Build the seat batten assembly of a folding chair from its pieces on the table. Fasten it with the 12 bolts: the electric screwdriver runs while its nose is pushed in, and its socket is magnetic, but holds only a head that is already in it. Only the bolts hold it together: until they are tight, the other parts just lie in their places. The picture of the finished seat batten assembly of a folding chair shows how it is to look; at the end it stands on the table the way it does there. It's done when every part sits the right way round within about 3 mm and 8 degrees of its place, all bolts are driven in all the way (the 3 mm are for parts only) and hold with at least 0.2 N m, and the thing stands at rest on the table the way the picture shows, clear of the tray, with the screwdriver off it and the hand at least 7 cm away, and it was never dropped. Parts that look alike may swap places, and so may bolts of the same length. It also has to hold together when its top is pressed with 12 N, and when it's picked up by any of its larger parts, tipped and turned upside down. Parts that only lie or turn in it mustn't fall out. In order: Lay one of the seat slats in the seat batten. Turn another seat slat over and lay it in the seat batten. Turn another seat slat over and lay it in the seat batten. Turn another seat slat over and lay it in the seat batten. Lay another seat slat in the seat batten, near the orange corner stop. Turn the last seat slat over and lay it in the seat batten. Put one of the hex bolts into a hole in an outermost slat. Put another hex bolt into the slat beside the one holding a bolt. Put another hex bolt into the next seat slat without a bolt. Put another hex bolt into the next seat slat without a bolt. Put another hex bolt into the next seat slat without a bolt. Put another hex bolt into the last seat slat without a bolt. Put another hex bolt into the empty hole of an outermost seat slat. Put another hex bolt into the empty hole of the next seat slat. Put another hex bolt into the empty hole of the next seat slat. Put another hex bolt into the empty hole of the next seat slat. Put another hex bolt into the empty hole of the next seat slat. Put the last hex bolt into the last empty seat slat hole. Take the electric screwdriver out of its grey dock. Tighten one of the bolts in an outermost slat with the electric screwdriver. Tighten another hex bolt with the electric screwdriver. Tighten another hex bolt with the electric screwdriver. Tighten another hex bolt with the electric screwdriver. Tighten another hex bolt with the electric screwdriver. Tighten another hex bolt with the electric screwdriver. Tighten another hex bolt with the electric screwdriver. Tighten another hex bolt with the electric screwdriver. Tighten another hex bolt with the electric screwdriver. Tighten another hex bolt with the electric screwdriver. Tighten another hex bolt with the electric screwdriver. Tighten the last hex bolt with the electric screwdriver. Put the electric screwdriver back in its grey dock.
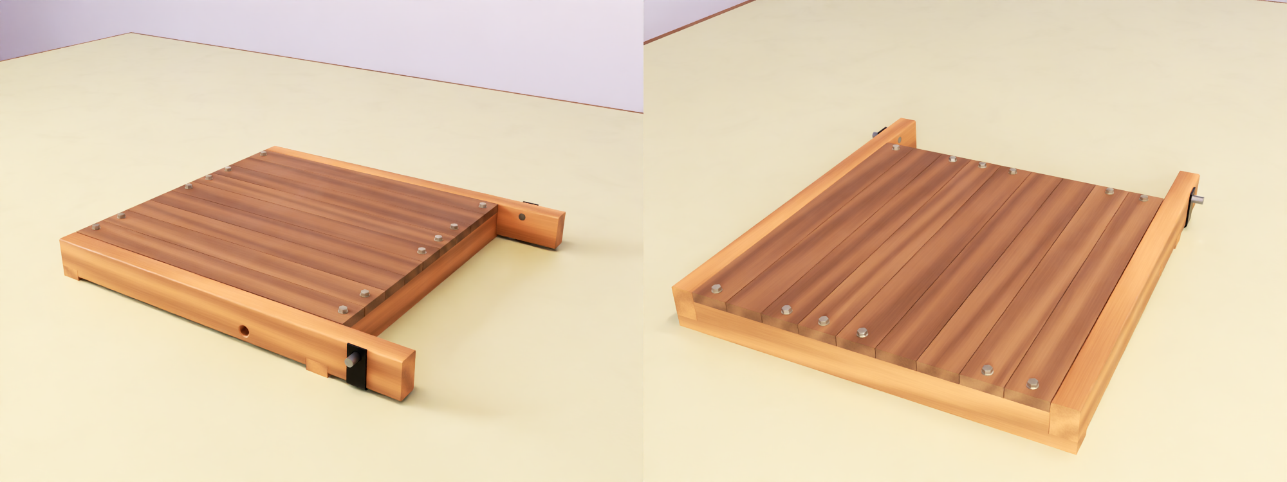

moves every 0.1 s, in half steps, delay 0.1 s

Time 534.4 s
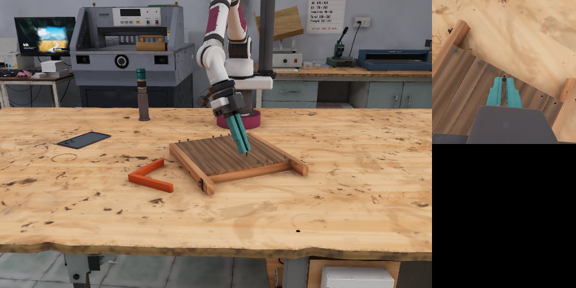C519 R524581463534590474431505428006

hold
hold
hold
hold
hold
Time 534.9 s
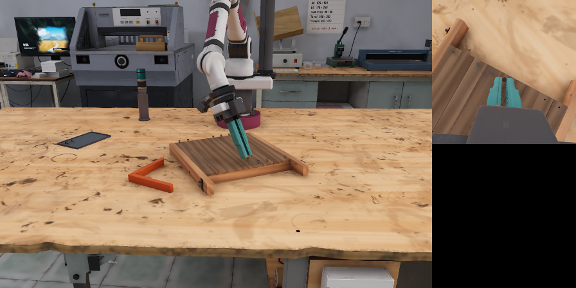C519 R525584463535590473431505428006

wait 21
R501502497
R501504497
R500506500
R500508500
R500508500
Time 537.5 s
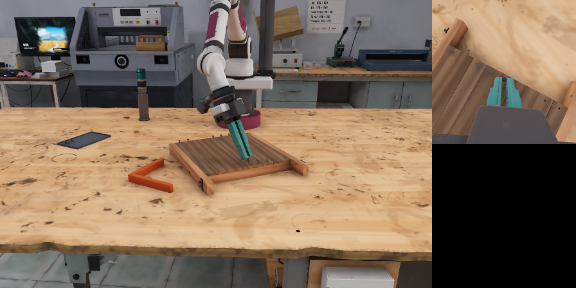C519 R525584463535590473431505428006

R502506499
hold
R503502498
hold
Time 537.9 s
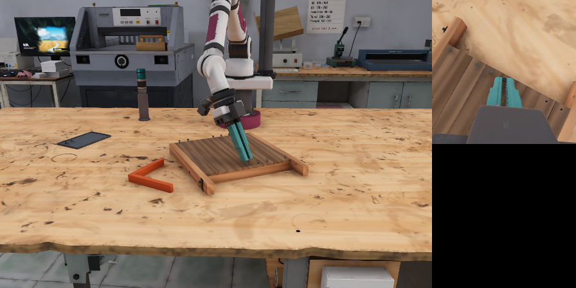C519 R525586463535590473431506428006

R502502499
R499502498
R500504500
hold
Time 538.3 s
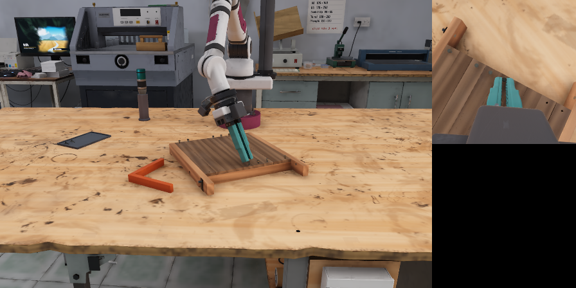C519 R525586463535590473431505428006

R500500500
hold
hold
hold
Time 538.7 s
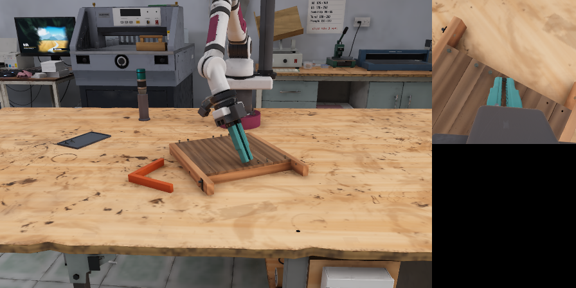C519 R525586463535590473431505428006

hold
hold
hold
hold
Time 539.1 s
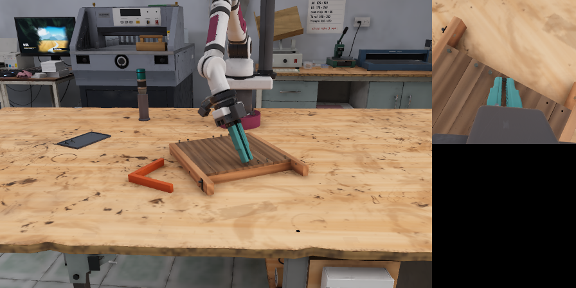C519 R525586463535590473431505428006

hold
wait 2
R500502500
R500504500
R500506500
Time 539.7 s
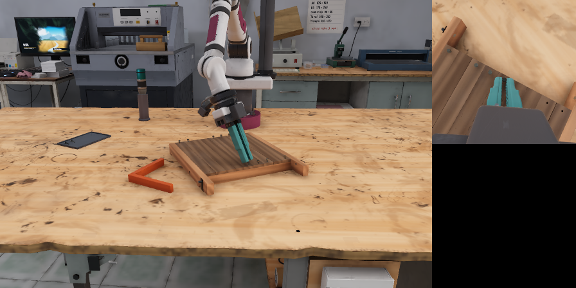C519 R525586463535590473431505428006

R500508500
hold
hold
hold
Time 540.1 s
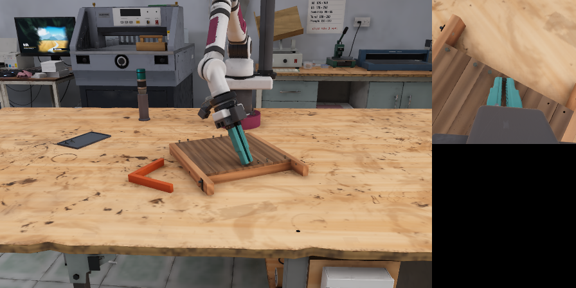C519 R525588463535590473431505428006

hold
hold
hold
hold
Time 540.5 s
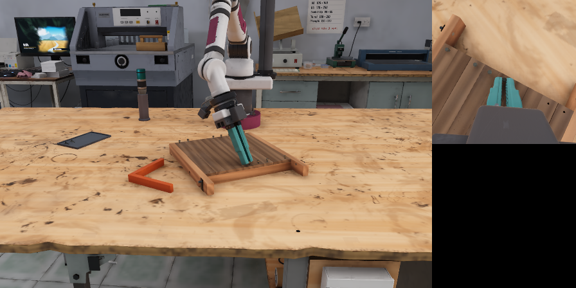C519 R525588463535590473431505428006

hold
hold
hold
hold
hold
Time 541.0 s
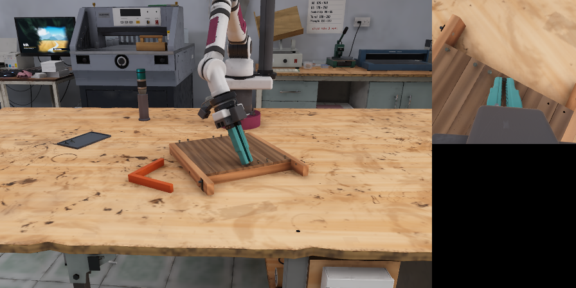C519 R525588463535590473431505428006

hold
hold
hold
hold
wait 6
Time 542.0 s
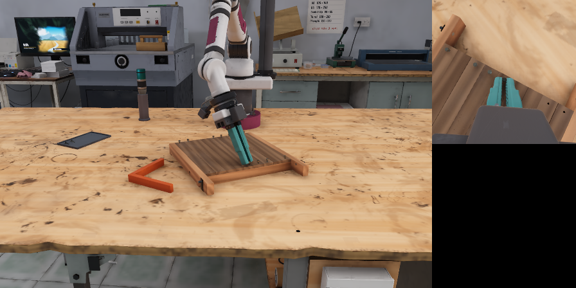C519 R525588463535590473431505428006

hold
hold
hold
hold
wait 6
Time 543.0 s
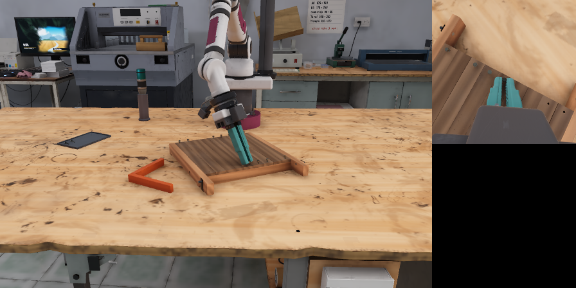C519 R525588463535590473431505428006

hold
hold
hold
hold
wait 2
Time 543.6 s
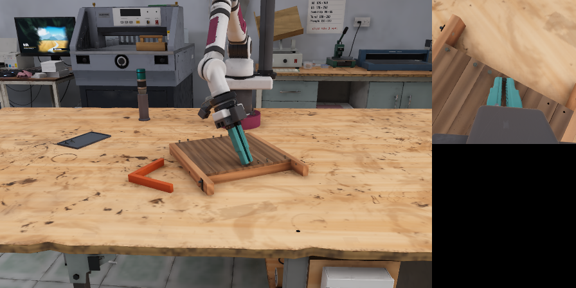C519 R525588463535590473431505428006

hold
hold
hold
hold
hold
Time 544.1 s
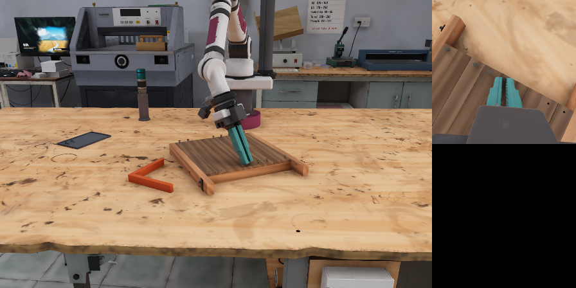C519 R525588463535590473431505428006

hold
hold
hold
hold
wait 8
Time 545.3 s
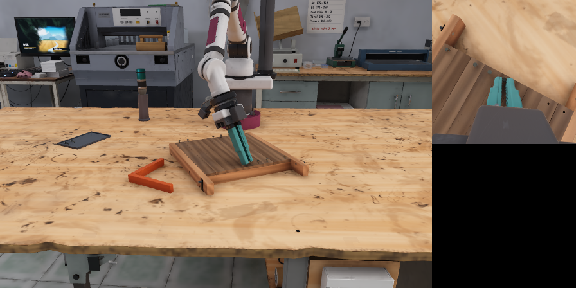C519 R525588463535590473431505428006

hold
hold
hold
hold
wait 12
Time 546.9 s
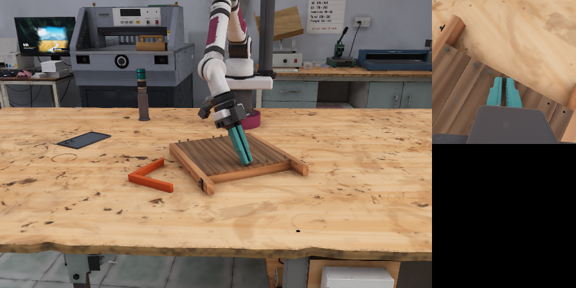C519 R525588463535590473431505428006

hold
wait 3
R500502500500500500506
R500500500
R500496500
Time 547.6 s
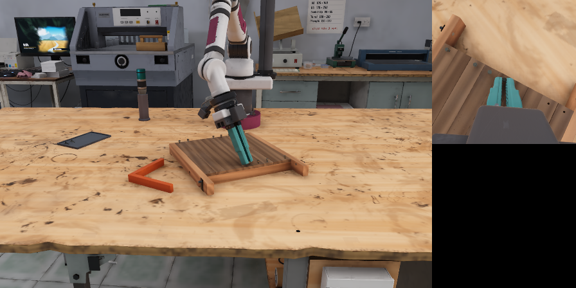C519 R525588463535590473431505428006

R497480499
R492464502500504500500
R475468513501516502500
R453482523503528501500
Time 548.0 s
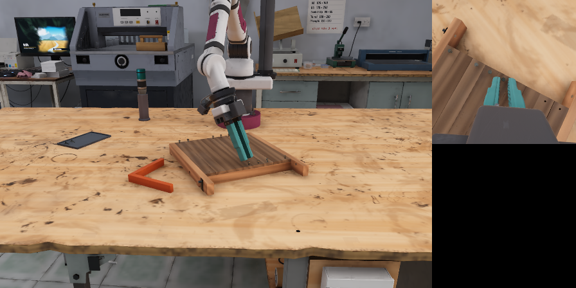C519 R524584463535590472430505429012

R440492529504536502500
R435498532504538502500
R433500533502538503500
R433502533502538503500
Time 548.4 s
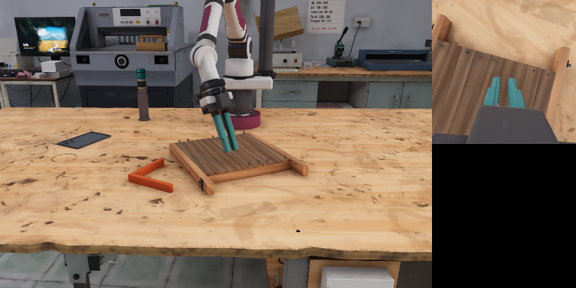C519 R513581468527590466415505447012

R436502534504540502500
R436502534504540502500
R433502533505538504500
R433502533507538503500
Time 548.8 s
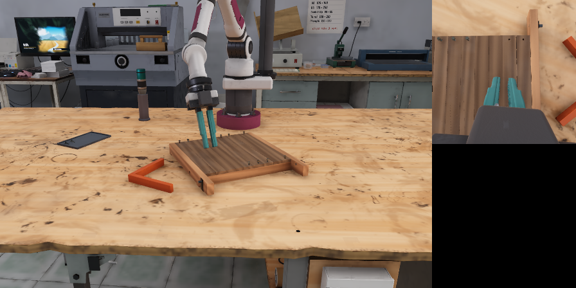C519 R499581475515591462404505473012

R433502533505540501500
R434502535504540502500
R434502535504540502500
R433502533504540502500
